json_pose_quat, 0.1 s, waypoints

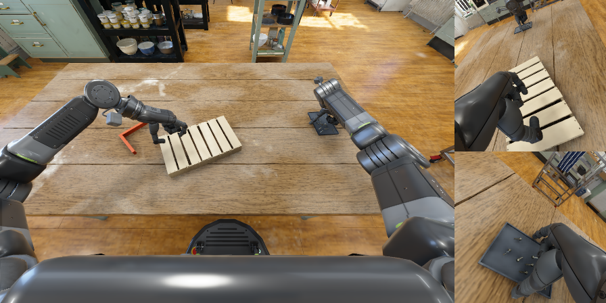R 619 -467 772, 5 1 -100, 8 -100 -1, 72, tips 15 -13 123, 15 106 123, 6 43 74, -10 40 66, -21 39 59. L 423 192 889, -20 -12 -97, -43 90 -2, 29, tips 17 -16 107, 16 -78 108, 6 -44 74, -10 -40 66, -21 -39 60. Base. Head 0 53. Camera 106 0 1322, 53 0 -85, 0 -100 0
{"right": {"position": [0.619, -0.467, 0.772], "rotation": [0.004, -0.999, -0.039, -0.026], "gripper": 0.072, "thumb": [0.015, -0.013, 0.123], "index": [0.015, 0.106, 0.123], "middle": [0.006, 0.043, 0.074], "ring": [-0.010, 0.040, 0.066], "little": [-0.021, 0.039, 0.059]}, "left": {"position": [0.423, 0.192, 0.889], "rotation": [0.114, 0.216, -0.969, 0.037], "gripper": 0.029, "thumb": [0.017, -0.016, 0.107], "index": [0.016, -0.078, 0.108], "middle": [0.006, -0.044, 0.074], "ring": [-0.010, -0.040, 0.066], "little": [-0.021, -0.039, 0.060]}, "base": [0.000, 0.000, 0.000], "head": [0.001, 0.931]}

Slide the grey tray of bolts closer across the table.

{"right": {"gripper": 0.049, "thumb": [0.015, -0.002, 0.125], "index": [0.015, 0.095, 0.125]}, "left": {"rotation": [0.110, 0.216, -0.970, 0.037], "thumb": [0.016, -0.016, 0.107], "middle": [0.006, -0.043, 0.074], "little": [-0.021, -0.039, 0.059]}, "head": [0.004, 0.931]}
